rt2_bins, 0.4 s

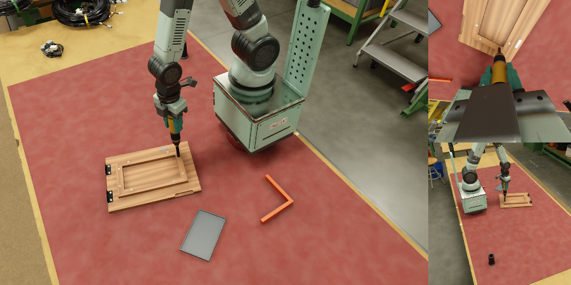R 303 -30 949, 0 0 -100, 36 -93 0, 32. Camera 552 655 1690, -33 -57 -76, -86 51 -1

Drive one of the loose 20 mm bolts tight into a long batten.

0 128 128 130 128 128 130 255
